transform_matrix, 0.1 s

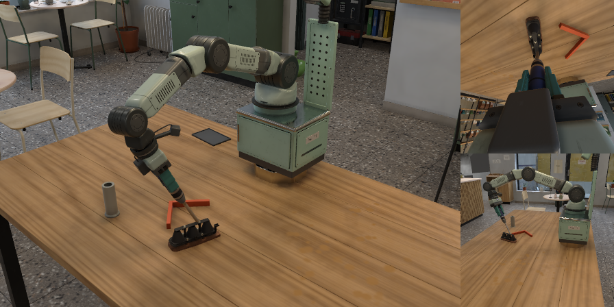R 563 58 212, -41 11 -90, -25 -97 -1, 31. Camera 1294 986 883, -65 -62 -45, -69 73 -1
matrix: 0.878 -0.247 -0.411 0.563 -0.220 -0.969 0.113 0.058 -0.426 -0.009 -0.905 0.212; gripper: 0.031

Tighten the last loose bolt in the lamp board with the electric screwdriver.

matrix: 0.877 -0.247 -0.412 0.562 -0.221 -0.969 0.112 0.053 -0.427 -0.008 -0.904 0.218; gripper: 0.000
